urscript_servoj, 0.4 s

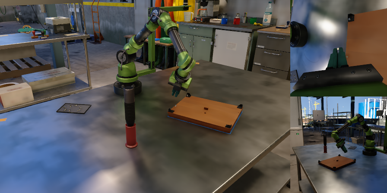R joints -20 41 -31 92 -4 105 8, 359 37 89, -49 25 -84, 80 50 -32, 6. Camera 1079 -730 534, -71 57 -40, 63 78 -2
servoj([-0.3470, 0.7140, -0.5412, 1.6122, -0.0757, 1.8367, 0.1413])
rq_move(239)

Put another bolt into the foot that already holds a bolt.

servoj([-0.4287, 0.7155, -0.3887, 1.5371, -0.0655, 1.7504, -0.0258])
rq_move(255)
